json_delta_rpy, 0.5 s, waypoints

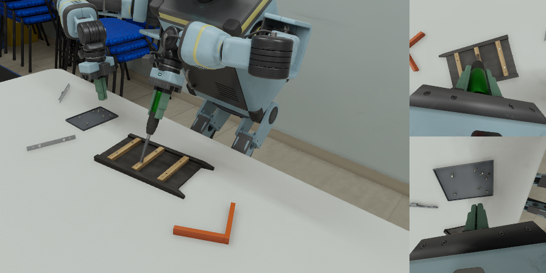R 399 -197 848, 0 19 -98, -100 -9 -1, 2. L 447 92 911, 46 7 -88, -29 -93 -22, 31. Base. Camera 1222 830 1461, -70 -51 -50, -62 78 8

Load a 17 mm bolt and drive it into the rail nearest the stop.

{"right": {"position": {"x": 35.1, "y": 112.4, "z": 63.4}, "rotation": {"roll": 40.8, "pitch": 2.8, "yaw": -1.3}, "grip": 0.00}, "left": {"position": {"x": 3.3, "y": -0.2, "z": 29.6}, "rotation": {"roll": 0.1, "pitch": 0.0, "yaw": 0.0}, "grip": 0.00}}
